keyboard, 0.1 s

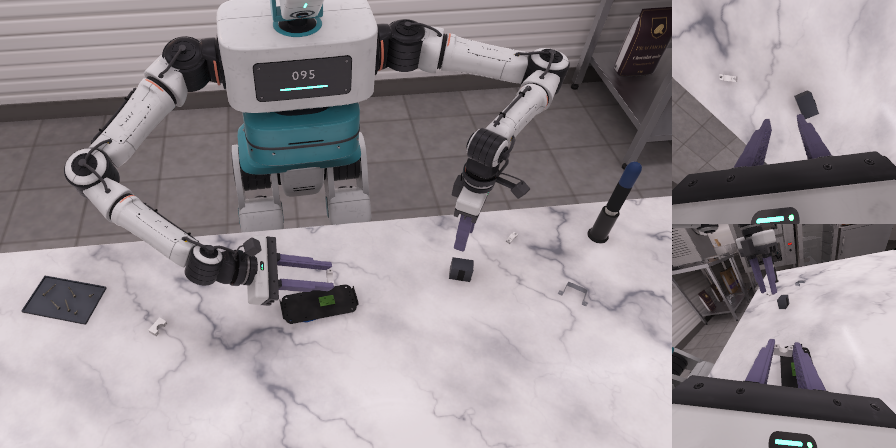R -17 982 709, 87 44 22, 9 30 -95, 34. L 290 987 823, 0 100 -1, -44 0 -90, 48. Base. Camera 1821, 0 76 66, 100 0 0

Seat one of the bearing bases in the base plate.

R> d13 f5 s1 k5 q2 l3 x34 L> d20 f2 w9 e3
